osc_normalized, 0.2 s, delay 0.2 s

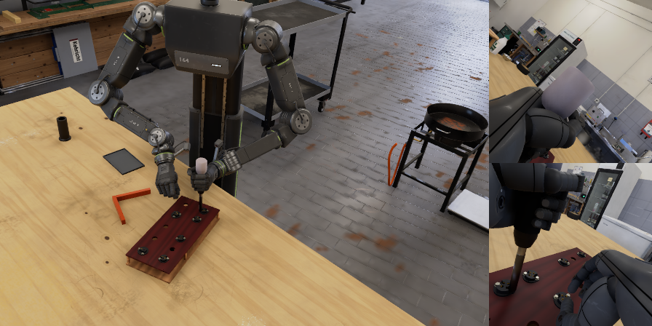R 469 36 847, 16 41 -90, 96 15 24, 2, tips 14 29 90, 15 50 92, 5 37 62, -8 34 55, -18 33 50. L 492 65 954, 51 -86 6, -85 -51 -13, 0, tips 30 -55 86, 17 -31 59, 5 -29 58, -8 -26 55, -18 -25 53. Base. Camera 1541 431 1787, -81 -14 -57, -22 97 8

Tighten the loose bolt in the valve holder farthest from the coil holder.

[0.000, 0.000, 0.000, 0.000, 0.000, 0.000, 0.94, 0.000, 0.000, 0.000, 0.000, 0.000, 0.000, 0.000, 0.000, 0.000, 0.000, 0.000, 0.000, 0.000, 0.000, 0.000, 0.000, 0.000, 0.000, 0.000, 0.000, 0.000, 1.00, 0.000, 0.000, 0.000, 0.000, 0.000, 0.000, 0.000, 0.000, 0.000, 0.001, 0.001, 0.011, 0.000, 0.000, 0.000, 0.000, 0.000, 0.000]
